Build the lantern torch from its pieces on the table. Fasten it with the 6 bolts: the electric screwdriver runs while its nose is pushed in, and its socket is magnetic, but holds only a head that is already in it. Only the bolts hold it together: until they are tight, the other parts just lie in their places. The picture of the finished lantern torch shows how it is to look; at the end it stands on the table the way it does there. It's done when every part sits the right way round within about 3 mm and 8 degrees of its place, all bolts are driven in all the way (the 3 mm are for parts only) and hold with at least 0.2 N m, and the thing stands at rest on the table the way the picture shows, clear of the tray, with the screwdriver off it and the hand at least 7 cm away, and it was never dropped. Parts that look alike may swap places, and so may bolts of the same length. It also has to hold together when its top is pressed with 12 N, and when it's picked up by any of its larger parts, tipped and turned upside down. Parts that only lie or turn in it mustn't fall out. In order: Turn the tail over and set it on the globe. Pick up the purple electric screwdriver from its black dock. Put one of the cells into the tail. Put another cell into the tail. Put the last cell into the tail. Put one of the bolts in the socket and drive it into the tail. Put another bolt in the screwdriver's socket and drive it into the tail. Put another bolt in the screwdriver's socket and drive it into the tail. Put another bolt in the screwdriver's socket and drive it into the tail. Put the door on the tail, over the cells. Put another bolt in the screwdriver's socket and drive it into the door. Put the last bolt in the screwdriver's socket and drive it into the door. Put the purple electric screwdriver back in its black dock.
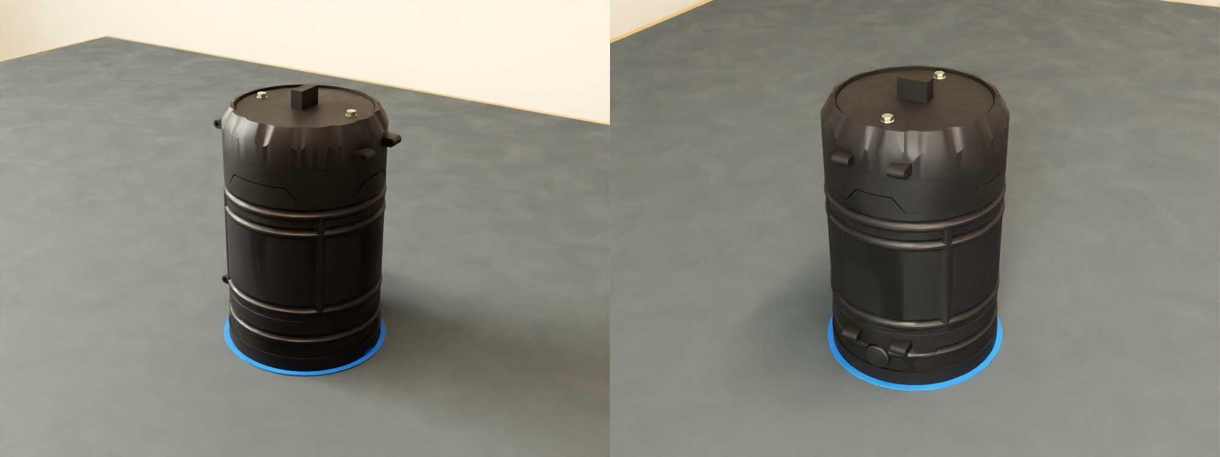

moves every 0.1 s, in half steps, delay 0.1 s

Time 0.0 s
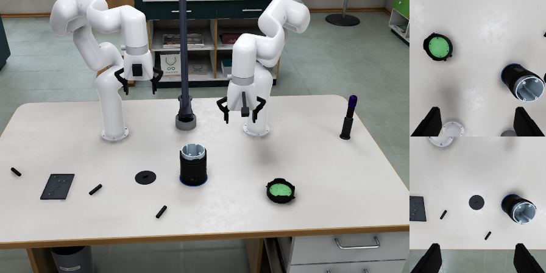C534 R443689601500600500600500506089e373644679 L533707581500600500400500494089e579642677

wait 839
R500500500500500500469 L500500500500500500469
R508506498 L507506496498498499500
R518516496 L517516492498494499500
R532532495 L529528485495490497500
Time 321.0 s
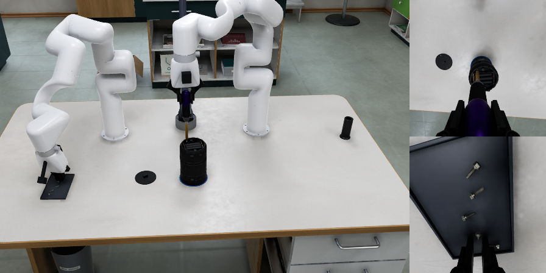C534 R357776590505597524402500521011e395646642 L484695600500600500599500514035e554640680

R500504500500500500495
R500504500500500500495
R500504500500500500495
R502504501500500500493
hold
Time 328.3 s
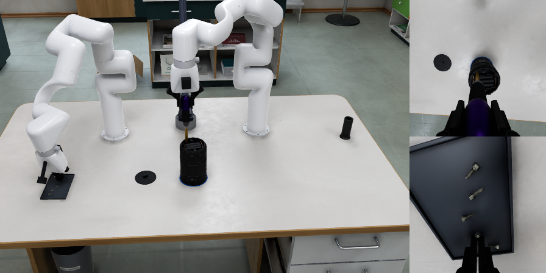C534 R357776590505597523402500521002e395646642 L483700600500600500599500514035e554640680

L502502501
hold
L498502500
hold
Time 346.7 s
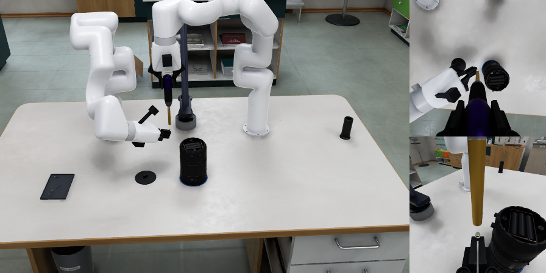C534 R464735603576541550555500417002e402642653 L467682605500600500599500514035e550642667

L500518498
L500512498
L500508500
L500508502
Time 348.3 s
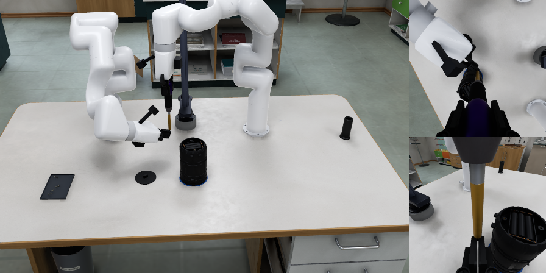C534 R464735603576541550555500417002e402642653 L467687605501600500507500600035e550642669

L500498500500460502500
L500500500
hold
R500500500
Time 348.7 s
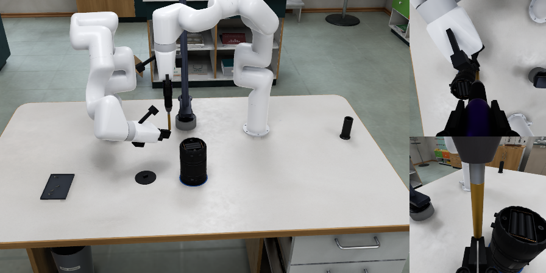C534 R464735603576541550555500417002e402642653 L467688605500600500489500599035e550642669

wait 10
R500500500500500500514
R500500500500500500503
hold
hold
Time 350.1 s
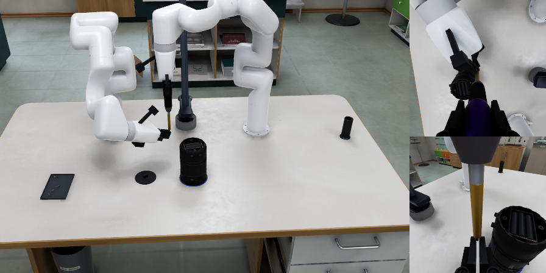C534 R464735603576541550555500417008e402642653 L467688605500600500490500599035e550642669

hold
hold
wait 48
R495498497 L500492500
R486492491 L500480502
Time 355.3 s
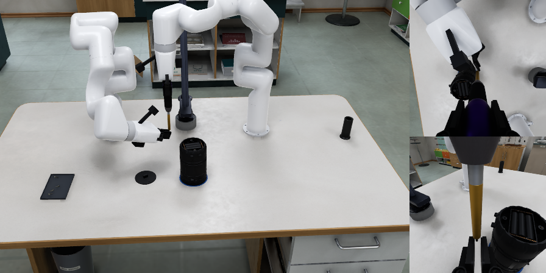C534 R464735603576541550555500417008e402642653 L467688605500600500489500599035e550642669

R471486480 L506466499
R459478473 L514454490
R445474466499500504505 L535458475
R431476459496500511500 L559474461
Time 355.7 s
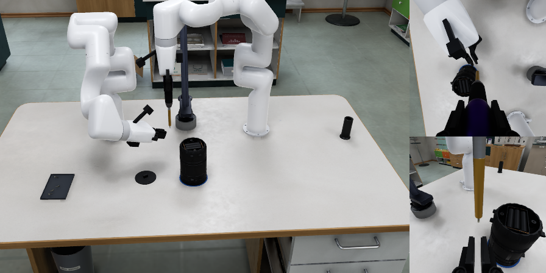C534 R457731599576542550555500416008e400642652 L469680604500600500490500599035e550642668

R416482456494502518500 L575494453
R406494461492504527500 L581510452
R401506466491506531500 L579518452
R403518474489504531500 L570524457
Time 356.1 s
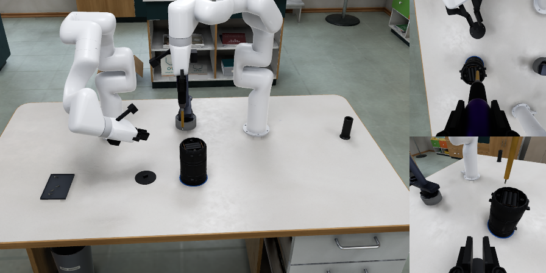C534 R439728590570555545552504415013e398642654 L485680594500600500489500599035e554641671

R398530477489506531500 L554528469500500498500
R403536482489506531500 L540532476
R404544486489506533500 L523532486
R407548487487506532500 L515530492
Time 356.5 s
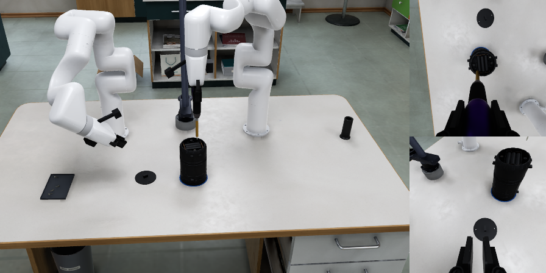C534 R418735585558573538547509412013e396642656 L495687588500600500489500599035e555640674

R405550488487508532500 L505524497
R405550492487508532500 L502520500
R407550491485508532500 L502516500
R405552492485510532500 L500512502
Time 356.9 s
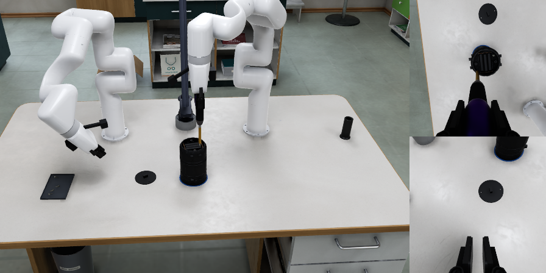C534 R398745583541587528540510409013e395641657 L497692587500600500489500599035e556640675

R410550493485510530500 L500508500
R409550491485508530500 L500506500
R409548491484508528500 L500504500
R415544489484508527500 L500502500
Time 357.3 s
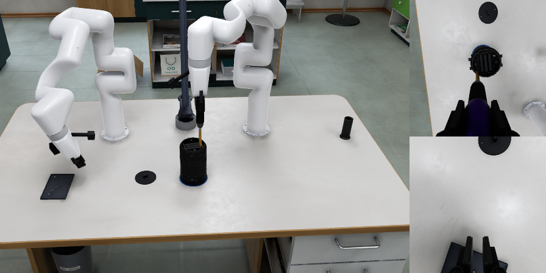C534 R378755581523596516531508405013e394641657 L497694587500600500489500599035e556640675

R422538492485510524500 L500502500
R438528492489508521500
R451522493490506517500
R461516491491504513500
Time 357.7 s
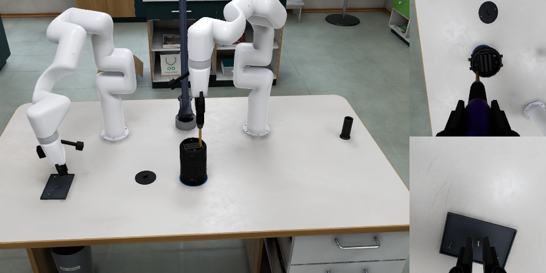C534 R362762579509599506524504403013e393642655 L497695587500600500489500599035e556640675

R470514495494502510500
R476510495496502509500
R483508496498502507500
R485504497497502505500
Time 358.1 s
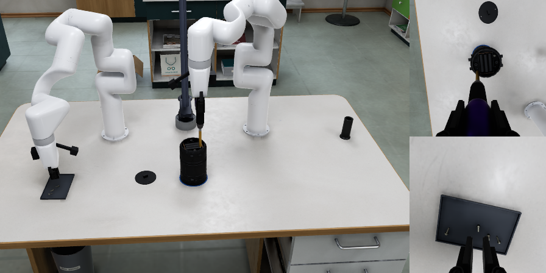C534 R356765578502600502522501403013e392642653 L497695587500600500489500599035e556640675

R487504497
R492504500499500502500
R494502499499500502500
R495500497
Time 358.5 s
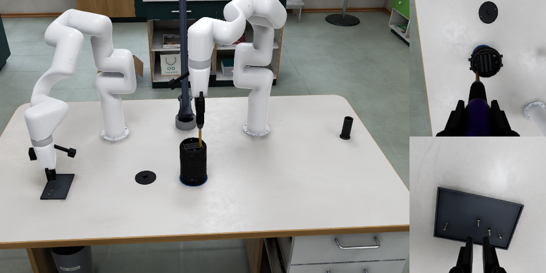C534 R354766577500600501522501402013e392643652 L497695587500600500489500599035e556640675

hold
R500502500
hold
hold
hold
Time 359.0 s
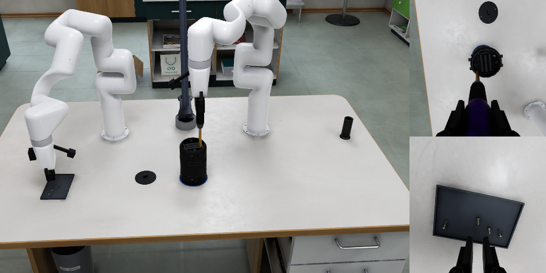C534 R353766577500600500522500402013e392643652 L497695587500600500489500599035e556640675

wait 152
R500500500500500500496
R500508500
R500518498
R500526500500498500506
R498526499e507508478
R499522502
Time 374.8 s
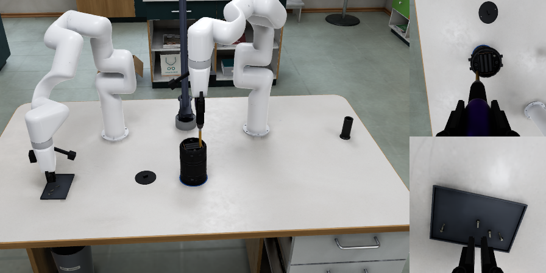C534 R353770577500600500522500403009e392644648 L497695587500600500489500599035e556640675

R500518500
R500514500
R502512500
R500510500
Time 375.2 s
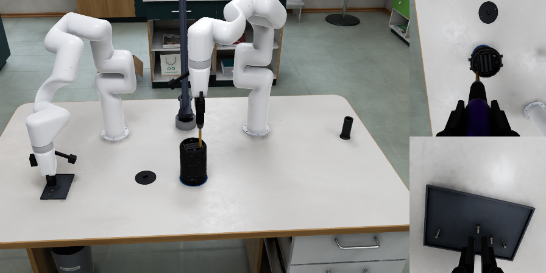C534 R353773577500600500523500403008e393645645 L497695587500600500489500599035e556640675

R500508500
R500506500
R500504500
hold
